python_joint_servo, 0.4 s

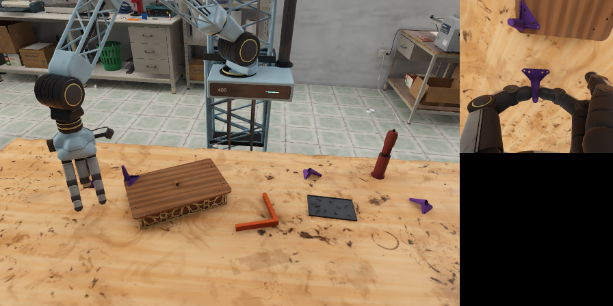R joints 49 47 25 89 -25 49 -46, 688 -409 124, 0 -1 -100, 86 51 0, 9, tips 0 -19 157, 30 100 174, 0 13 160, -30 109 170. Torso joints 480. Camera 1359 60 702, -83 -6 -56, -8 100 2
arm.servo_j([0.861, 0.826, 0.436, 1.545, -0.434, 0.861, -0.800])
arm.gripper.move(0.009)
arm.move_thumb(0.000, -0.019, 0.157)
arm.move_index(0.030, 0.100, 0.174)
arm.move_middle(0.000, 0.013, 0.160)
arm.move_ring(-0.030, 0.109, 0.170)
torso.move(0.480)

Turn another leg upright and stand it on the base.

arm.servo_j([0.830, 0.829, 0.521, 1.564, -0.501, 0.868, -0.950])
arm.gripper.move(0.000)
arm.move_thumb(0.000, -0.015, 0.156)
arm.move_middle(0.000, 0.008, 0.157)
arm.move_ring(-0.030, 0.111, 0.168)
